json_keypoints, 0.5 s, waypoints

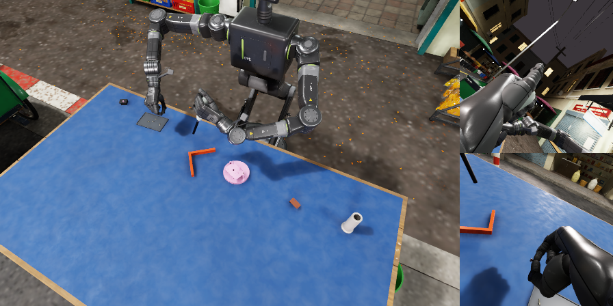R 470 -312 122, 9 36 -93, 97 19 17, 0, tips 19 39 106, 19 51 108, 6 45 63, -10 43 56, -22 42 51. L 456 -64 355, -70 -66 26, -70 56 -45, 0, tips 65 -95 79, 22 -46 86, 5 -40 80, -11 -36 75, -29 -47 75. Base. Camera 1131 413 1065, -52 -28 -81, -46 89 -1
{"right": {"points": [459.2, -354.5, 233.6, 460.2, -313.6, 120.3, 479.6, -309.8, 123.6], "thumb": [18.6, 38.8, 106.0], "index": [19.2, 51.2, 107.6], "middle": [6.3, 44.7, 62.7], "ring": [-9.9, 43.0, 55.8], "little": [-21.8, 41.6, 51.0]}, "left": {"points": [540.6, 15.5, 324.0, 449.4, -58.5, 350.5, 463.3, -69.7, 359.6], "thumb": [65.0, -95.2, 79.0], "index": [21.6, -46.4, 85.9], "middle": [5.1, -39.8, 79.9], "ring": [-10.8, -36.2, 74.7], "little": [-29.0, -47.3, 75.0]}, "base": [0.0, 0.0, 0.000]}

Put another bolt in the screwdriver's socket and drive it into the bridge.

{"right": {"points": [454.6, -359.6, 231.9, 460.3, -300.7, 127.0, 479.5, -297.9, 131.6], "thumb": [18.7, 43.7, 103.8], "index": [19.9, 45.3, 103.7], "middle": [6.2, 44.5, 63.5], "ring": [-10.0, 43.2, 55.6], "little": [-21.4, 41.6, 50.9]}, "left": {"points": [526.2, -18.1, 331.4, 423.6, -77.0, 353.7, 435.1, -89.8, 364.0], "thumb": [63.4, -96.2, 79.8], "index": [21.7, -45.7, 82.1], "middle": [5.0, -40.8, 75.7], "ring": [-10.8, -36.6, 71.1], "little": [-29.0, -46.9, 73.4]}, "base": [0.0, 0.1, 0.000]}
